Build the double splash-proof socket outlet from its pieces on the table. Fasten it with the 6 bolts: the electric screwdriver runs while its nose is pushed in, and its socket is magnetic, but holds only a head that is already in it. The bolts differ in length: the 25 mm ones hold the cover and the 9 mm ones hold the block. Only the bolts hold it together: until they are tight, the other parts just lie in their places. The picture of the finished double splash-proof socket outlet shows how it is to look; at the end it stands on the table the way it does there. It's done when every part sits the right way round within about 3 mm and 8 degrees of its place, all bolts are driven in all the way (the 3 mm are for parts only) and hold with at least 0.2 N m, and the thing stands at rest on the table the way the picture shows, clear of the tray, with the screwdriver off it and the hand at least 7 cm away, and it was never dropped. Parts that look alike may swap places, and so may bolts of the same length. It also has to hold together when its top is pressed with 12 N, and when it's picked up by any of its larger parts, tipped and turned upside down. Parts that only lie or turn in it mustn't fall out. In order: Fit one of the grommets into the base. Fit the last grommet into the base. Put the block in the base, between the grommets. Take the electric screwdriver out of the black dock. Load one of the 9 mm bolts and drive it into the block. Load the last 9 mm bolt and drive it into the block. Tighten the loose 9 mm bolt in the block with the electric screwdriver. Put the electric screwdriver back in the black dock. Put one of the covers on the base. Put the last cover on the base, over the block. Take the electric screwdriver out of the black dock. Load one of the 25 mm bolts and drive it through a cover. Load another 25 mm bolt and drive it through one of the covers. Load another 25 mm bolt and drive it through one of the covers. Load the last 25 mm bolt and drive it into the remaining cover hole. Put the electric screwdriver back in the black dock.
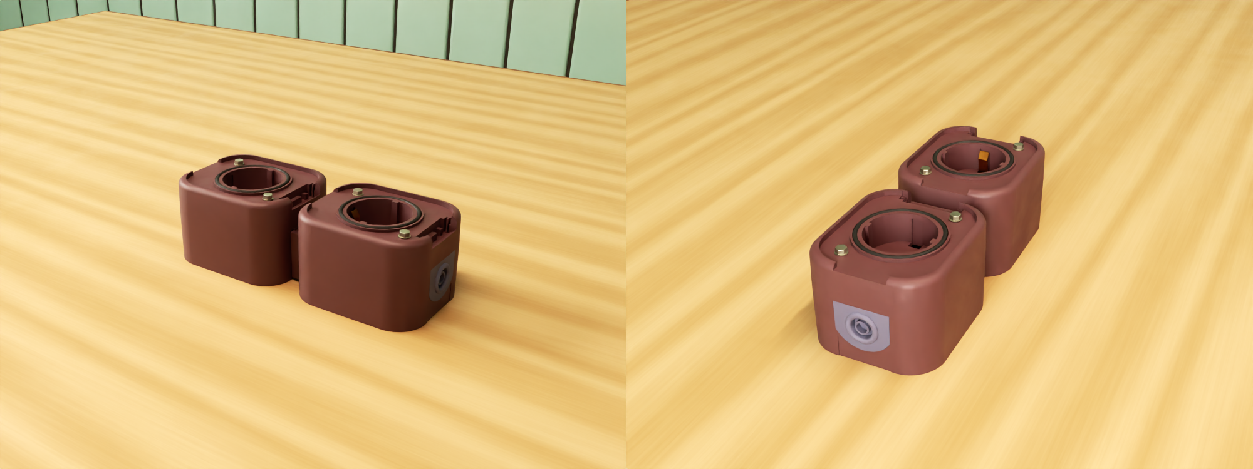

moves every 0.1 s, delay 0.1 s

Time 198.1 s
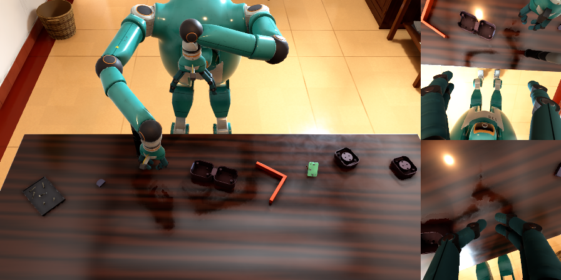C550 R445769447492599512405489529014t500484645i512515646m488515647e408699500 L482711488500600500400500499126t500575645i512426647m488426647e551679502

B509462500
B509461500
B510461500
B510461500
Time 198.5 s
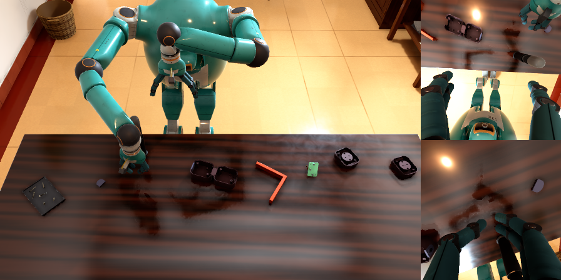C550 R428769442492599512405489529014t500484645i512515646m488515647e391699496 L465711484500600500400500499126t500575645i512426647m488426647e534679498

B510460500
B510460500
B510461500
B510462500
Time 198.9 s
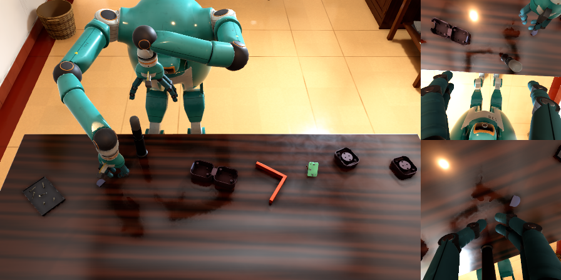C550 R411769438492599512405489529014t500484645i512515646m488515647e374699491 L448711479500600500400500499126t500575645i512426647m488426647e516679493

B509463500
B509463500
B509464500
B509465500
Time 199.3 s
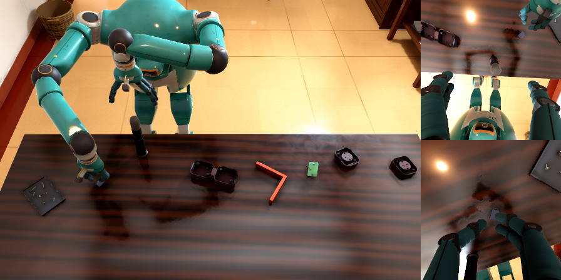C550 R394769433492599512405489529014t500484645i512515646m488515647e357699487 L431711475500600500400500499126t500575645i512426647m488426647e500679489

B509467500
B508468500
B507470500
B507472500
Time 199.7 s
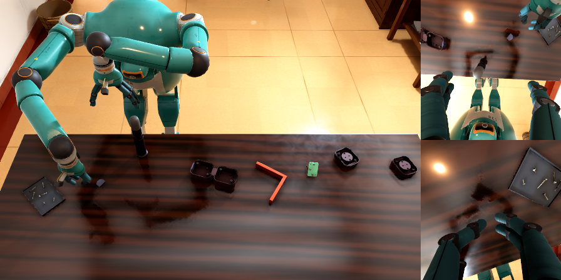C550 R379770429492599513405489529014t500484645i512515646m488515647e343699483 L416711471500600500400500499126t500575645i512426647m488426647e485679485

B507474500
B506476500
B505478500
B505480500
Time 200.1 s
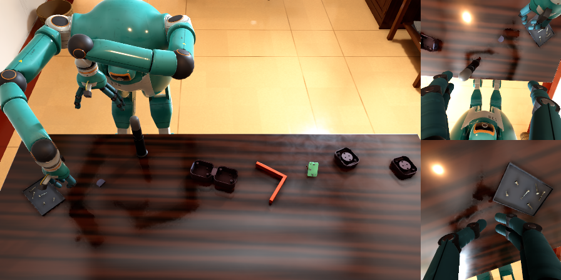C550 R368770426492599513405489529014t500484645i512515646m488515647e331699480 L405711467500600500400500499126t500575645i512426647m488426647e473679482

B505483500
B504485499
B503488500
B502491500
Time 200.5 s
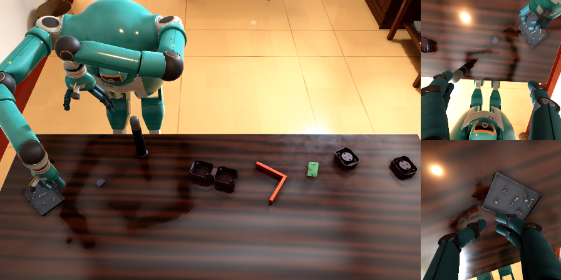C550 R360770424492599513405489529014t500484645i512515646m488515647e323699478 L397711465500600500400500499126t500575645i512426647m488426647e465679480

B501493500
B501496500
hold
hold
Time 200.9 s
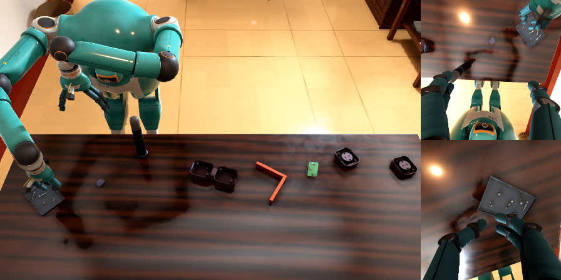C550 R357769424492599512405489529014t500484645i512515646m488515647e320699477 L394711465500600500400500499126t500575645i512426647m488426647e462679479

hold
hold
hold
hold
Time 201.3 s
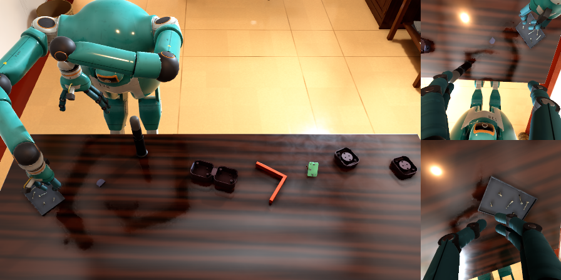C550 R357769424492599512405489529014t500484645i512515646m488515647e320699477 L394711465500600500400500499126t500575645i512426647m488426647e462679479

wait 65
Lt500497500i500503500m500503500
R497498500 L500499500500501500500t500495502i500504502m500504502
R493494501500501500500 L500499499500503500500t500489504i500509503m500509503e501494502
R488486505498505500500 L500500497499505499500t500483505i500513504m500513504
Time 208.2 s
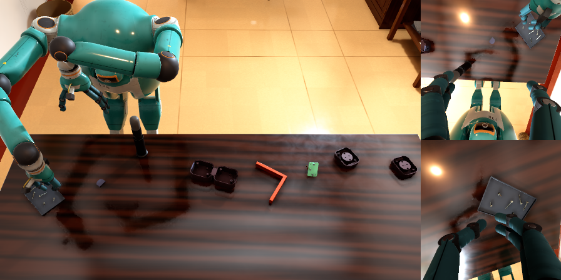C550 R356769424492599513405489529014t500484645i512515646m488515647e320699477 L394711465500600500400500499126t500573646i512428647m488428647e462679479

R483478510496511499500 L500502496499507499500t500483504i500513503m500513503e500493502
R479479520496514499500 L499509494500508499500t500487502i500510502m500510502e501495501
R476482528496515499500 L500513491499509499500t500493500e502494502
R474486534497514499500 L500522489499509499500t500495499i500505500m500505500e502497501
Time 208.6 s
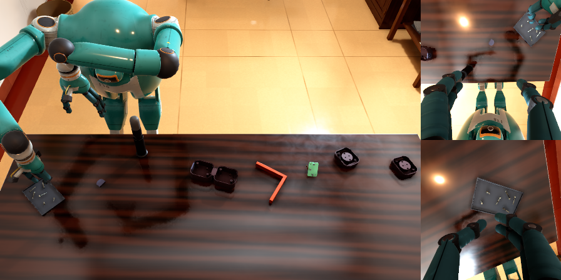C550 R350761428494599508410491542014t500484645i512515646m488515647e307693482 L394712463501600499400501509096t500555651i512442651m488442651e463676480

R474485534497513498500 L499527487499509499500i500504499m500504499e501500500
R473497537498512499500 L501540484500509498500t500495499i500505499m500505499
R474491533497511499500 L501537482499510499500t500495498i500505498m500505498
R474493532498511498500 L502543482499509499500t500492497i500507498m500507498
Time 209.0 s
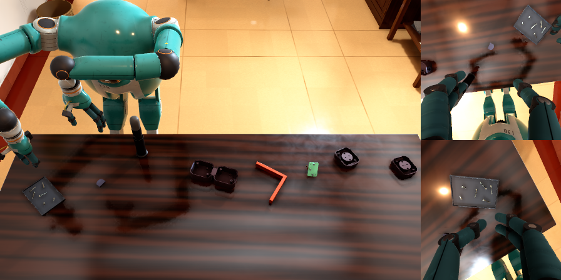C550 R338757444497600504420496560014t500484645i512515646m488515647e288688494 L394725457503600498403503523085t500549650i512447650m488447650e463678479

R475495531498511498500e472490534 L502548482499509499500t500493497i500507498m500507498
R480496524498509499500 L501549483499509499500t500491497i500509498m500509498
R487498515499506499500 L501549483499509499500t500488497i500512498m500512498
R494501507 L500552484500509499500t500483496i500517497m500517497
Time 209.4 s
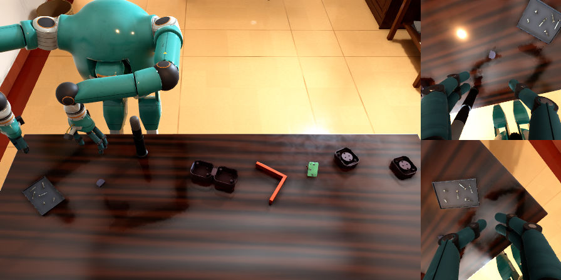C550 R328754456500600499430501572014t500484645i512515646m488515647e276683509 L394744449504600496407505536067t500540647i512456648m488456648e462688477

L498549484499509499500t500481495i500519496m500519496
L499548487499510498500t500482495i500518496m500518496
L501545491499511498500t500485496i500515497m500515497
L501534494499509499500t500489497i500512498m500512498
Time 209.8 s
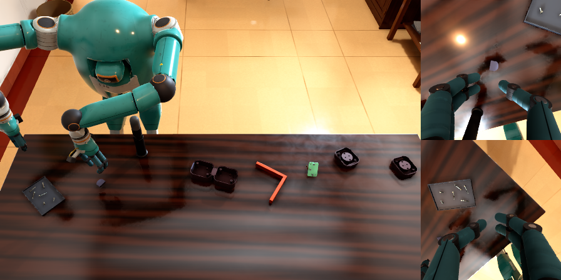C550 R326754458500600500432501573014t500484645i512515646m488515647e274683511 L394767442506600495413508550026t500519642i512476644m488476644e458700476

R500500500 L500522497499506499500t500492499i500510499m500510499
L499510499t500494499i500508499m500508499
L500503500500501500500t500497501i500505500m500505500
Lt500513506i500491504m500491504
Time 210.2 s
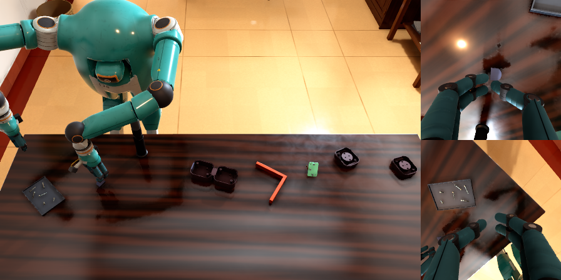C550 R326754458500600500432501573014t500484645i512515646m488515647e274683511 L394777441508600494419510558001t500508639i512489642m488489642e456706476

hold
hold
hold
Lt500502501
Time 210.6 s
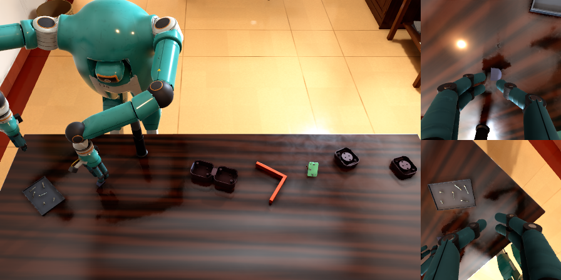C550 R326754458500600500432501573014t500484645i512515646m488515647e274683511 L394777441507600494419509558020t500519645i512482646m488482646e456706476

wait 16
L500503500
L500508501
L499513502500501500500
L499515501
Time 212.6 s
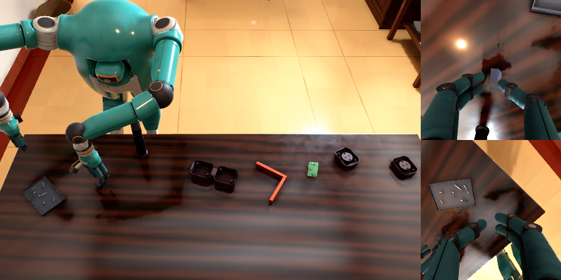C550 R326754458500600500432501573014t500484645i512515646m488515647e274683511 L394779441507600494419509558023t500521646i512481646m488481646e456707476

L499514500
L499511500
L500507501
L500505501
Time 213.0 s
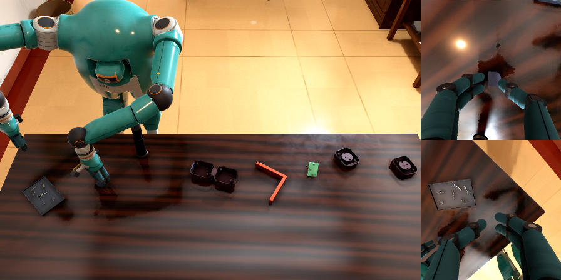C550 R326754458500600500432501573014t500484645i512515646m488515647e274683511 L394785441507600494420509559023t500521646i512481646m488481646e455710476

L500504500
L500503500
L500502500
L500502500
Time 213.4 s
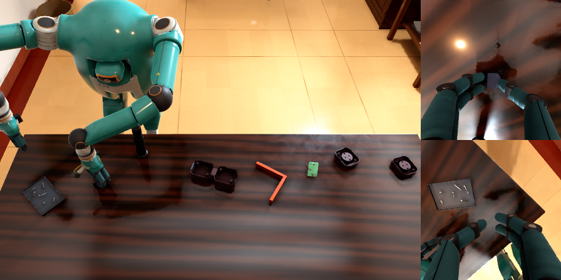C550 R326754458500600500432501573014t500484645i512515646m488515647e274683511 L394787441507600494420509559023t500521646i512481646m488481646e455711477

L499502500
L498502501
hold
L499501501
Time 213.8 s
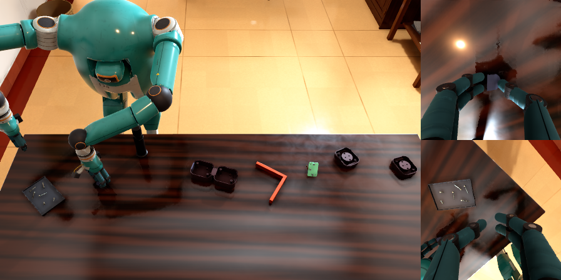C550 R326754458500600500432501573014t500484645i512515646m488515647e274683511 L393787441507600494420509559023t500520646i512481646m488481646e455711477

L499501501t500501500
L499501501
L499501501t500499500i500501500m500501500
L498501502t500496499i500503499m500503499
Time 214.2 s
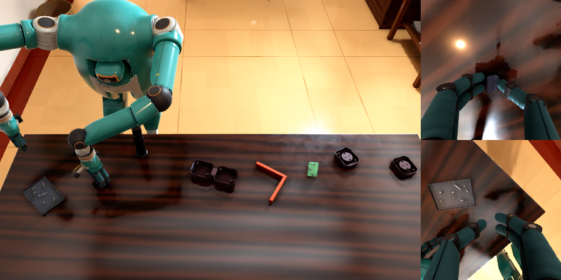C550 R326754458500600500432501573014t500484645i512515646m488515647e274683511 L393787442507600494420509559022t500520645i512481646m488481646e454712477

Lt500495499
L499500501i500503499m500503499
hold
L499499501t500497499i500503500m500503500
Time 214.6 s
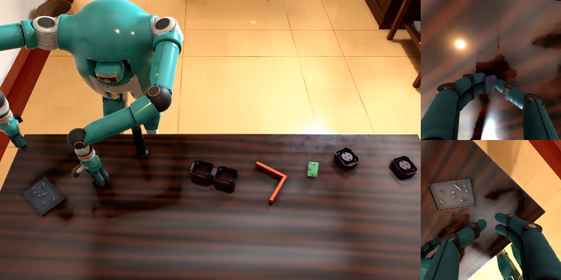C550 R326754458500600500432501573014t500484645i512515646m488515647e274683511 L392788443507600494420509559015t500515644i512483645m488483645e454712477

L498499501t500496499i500503500m500503500
Lt500496499i500504500m500504500
L499499500t500496499i500504499m500504499
L500500500t500496499i500504499m500504499
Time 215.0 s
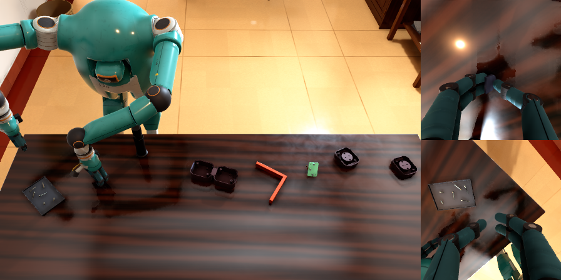C550 R326754458500600500432501573014t500484645i512515646m488515647e274683511 L392787443507600494420509559009t500512643i512486645m488486645e454712477

Lt500496499i500504499m500504499
hold
hold
Lt500497499
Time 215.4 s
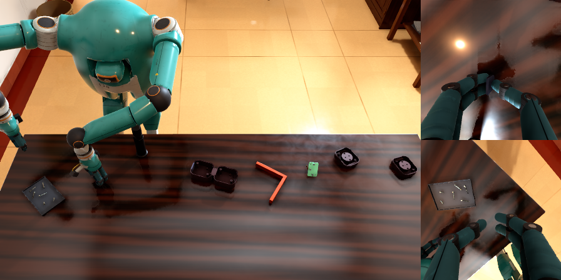C550 R326754458500600500432501573014t500484645i512515646m488515647e274683511 L392787443507600494420509559003t500509643i512489645m488489645e454712477

Lt500498500m500501500
Lt500499500i500501500
hold
Lt500500499i500501500m500501500
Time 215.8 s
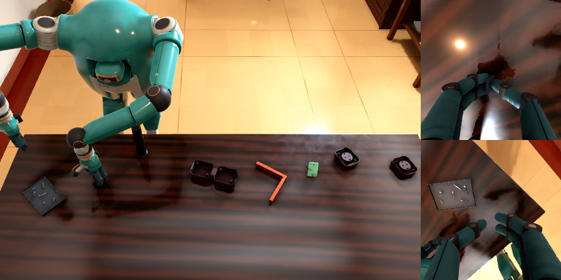C550 R326754458500600500432501573014t500484645i512515646m488515647e274683511 L392787443507600494420509559003t500509643i512489645m488489645e454712477

Lt500501500i500499500m500499500
hold
hold
L500499500
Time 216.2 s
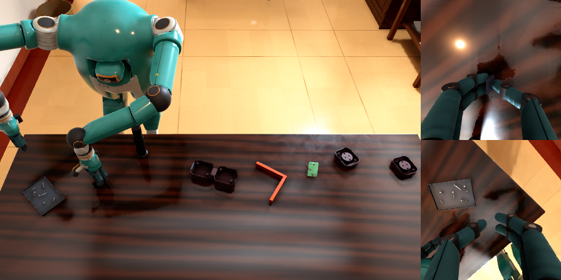C550 R326754458500600500432501573014t500484645i512515646m488515647e274683511 L392787443507600494420509559005t500510643i512488645m488489645e454712477

L500497500
L500495500
L500494500t500503500i500499500m500499500
L500494500t500504501i500498501m500498501
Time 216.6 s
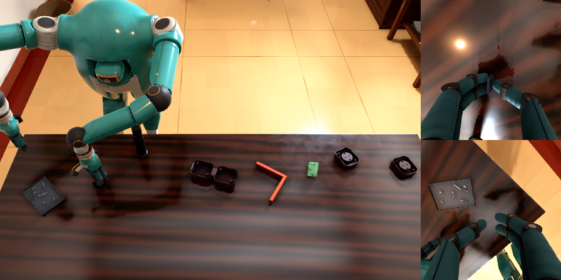C550 R326754458500600500432501573014t500484645i512515646m488515647e274683511 L392786443507600494420509559005t500510643i512488645m488488645e454711477

L500496500t500505502i500497501m500497501
L500498500
Lt500501501i500500501m500500501
Lt500496501i500503501m500503501
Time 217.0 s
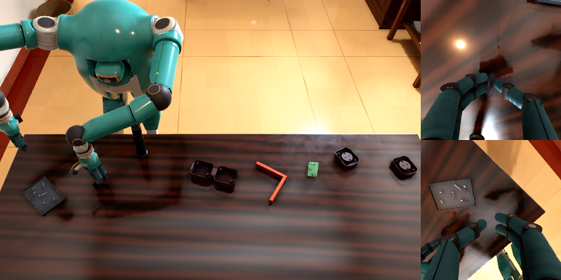C550 R326754458500600500432501573014t500484645i512515646m488515647e274683511 L392784443507600494420509559012t500515645i512486646m488486646e454710476

Li500504500
Lt500495500i500505500m500505500
Lt500494500i500505500m500506500
Lt500494500i500505500m500506500
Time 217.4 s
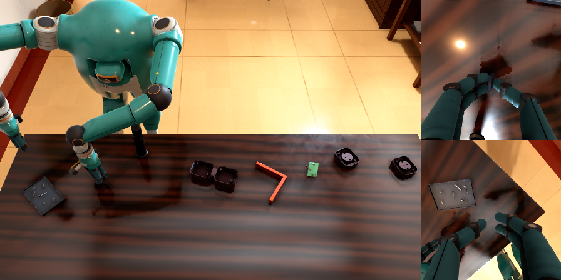C550 R326754458500600500432501573014t500484645i512515646m488515647e274683511 L392784443507600494420509559005t500511646i512489647m488489647e454710476

Lt500499500i500505500m500503500
Lt500497498i500503498m500503498
Lt500493496i500505497m500505497
Lt500491495m500506497
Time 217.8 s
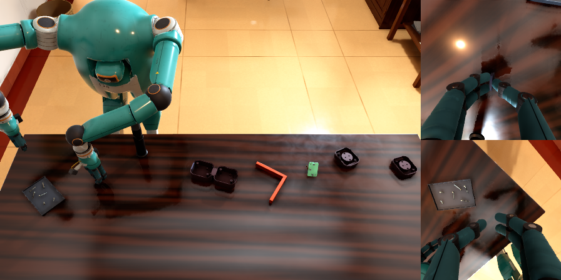C550 R326754458500600500432501573014t500484645i512515646m488515647e274683511 L392784443507600494420509559002t500510646i512492647m488492647e454710476

hold
Li500505498
Lt500492497
hold
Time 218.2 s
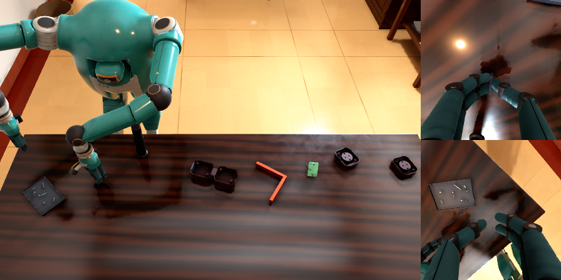C550 R326754458500600500432501573014t500484645i512515646m488515647e274683511 L392784443507600494420509559000t500509645i512492646m488492647e454710476

hold
hold
hold
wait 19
L500498500
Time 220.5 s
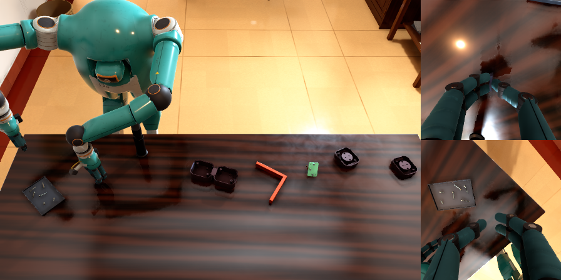C550 R326754458500600500432501573014t500484645i512515646m488515647e274683511 L392784443507600494420509559000t500509646i512492646m488492647e454710476

L501495499
L507485500
L514474501
L525471501500498500500
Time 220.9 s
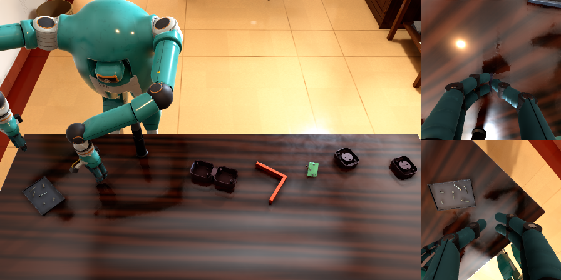C550 R326754458500600500432501573014t500484645i512515646m488515647e274683511 L394780443507600494420510559000t500509646i512492646m488492647e456708476

L536475500500496500500
L543482500501496501500
L546487501501496501500
L549492501501496500500
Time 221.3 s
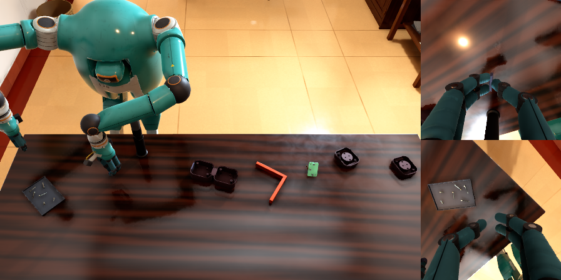C550 R326754458500600500432501573014t500484645i512515646m488515647e274683511 L410770443506600494417509555000t500509646i512492646m488492647e471701477

L550493500501497500500
L550493500500497500500
L550493501500497500500
L548494501501497500500
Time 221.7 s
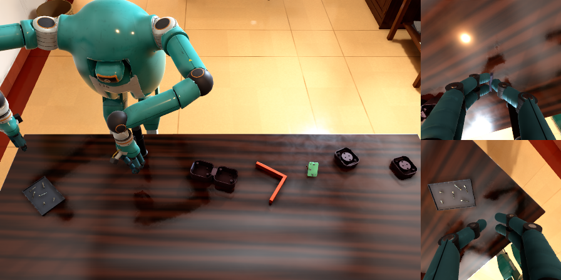C550 R326754458500600500432501573014t500484645i512515646m488515647e274683511 L432766443506600495414508550000t500509646i512492646m488492647e490698483

L548496500501497500500
L549498500500497500500
L550498500500497500500e529492523
L549498500501497500500
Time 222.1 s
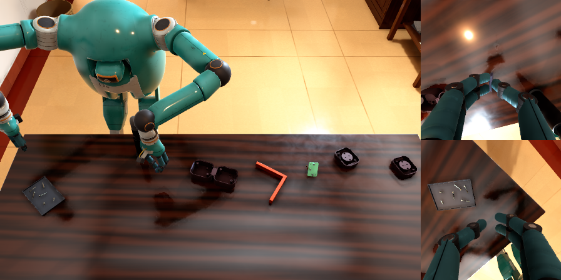C550 R326754458500600500432501573014t500484645i512515646m488515647e274683511 L454765443506600495412508546000t500509646i512492646m488492647e505696492

L549500500
L548501500500498500500
L547500501500497500500
L548500501500496500500
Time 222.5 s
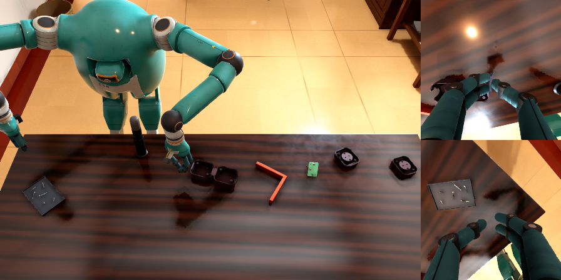C550 R326754458500600500432501573014t500484645i512515646m488515647e274683511 L475764443506600496410507543000t500509646i512492646m488492647e516694502

L550501501500497500500
L550503501500497500500
L549505501500497500500
L549507500500496500500
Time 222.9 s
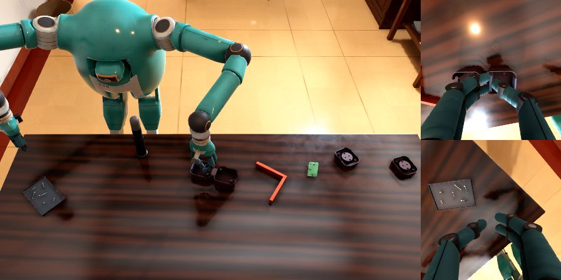C550 R326754458500600500432501573014t500484645i512515646m488515647e274683511 L497765444506600497408507539000t500509646i512492646m488492647e523693511

L549508499500496500500e506499510
L546510499500496500500
L542512500500496500500
L531514501501496500500
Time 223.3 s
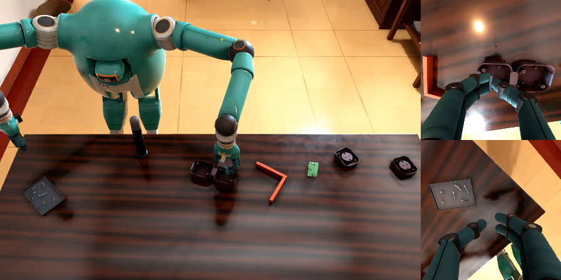C550 R326754458500600500432501573014t500484645i512515646m488515647e274683511 L518769443506600497406506533000t500509646i512492646m488492647e527693516

L518511500500497499500
L508507500
hold
hold
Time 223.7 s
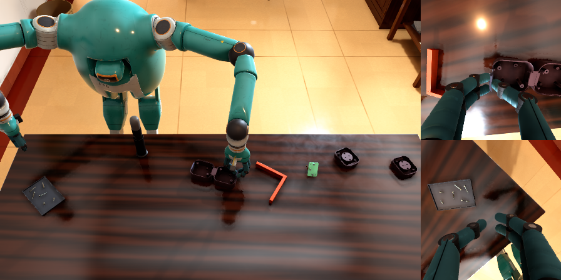C550 R326754458500600500432501573014t500484645i512515646m488515647e274683511 L525773444506600498405506530000t500509646i512492646m488492647e527695517

L500500500
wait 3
L500500500500500501500
hold
hold
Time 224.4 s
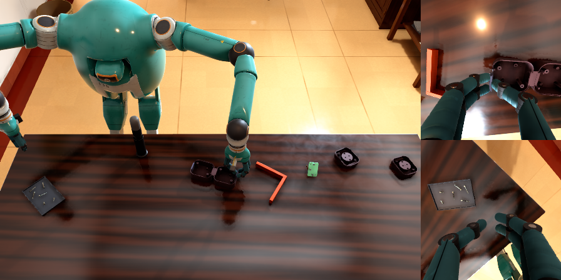C550 R326754458500600500432501573014t500484645i512515646m488515647e274683511 L525774444506600498405506530000t500509646i512492646m488492647e527695517

hold
hold
hold
hold
hold
hold
hold
hold
hold
Lt500491496
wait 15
Li500505499
hold
hold
Li500506498
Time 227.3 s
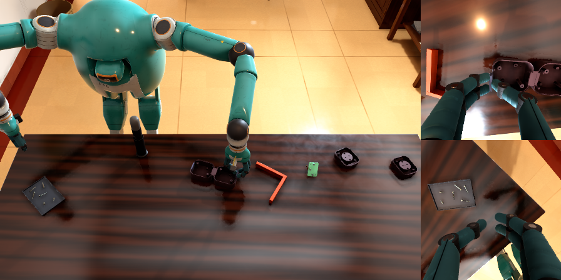C550 R326754458500600500432501573014t500484645i512515646m488515647e274683511 L525774444505600498405506530000t500508645i512491647m488492647e527695517

hold
hold
hold
Lt500492496
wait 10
Li500506497
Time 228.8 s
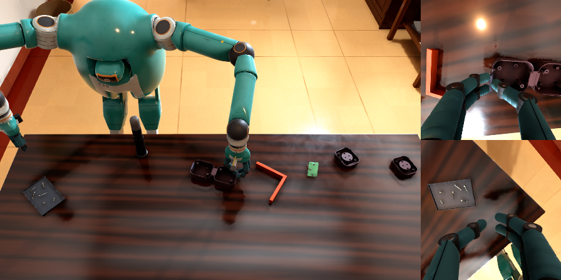C550 R326754458500600500432501573014t500484645i512515646m488515647e274683511 L525774444505600498405506530000t500509645i512491647m488492647e527695517

hold
hold
Li500505498
hold
hold
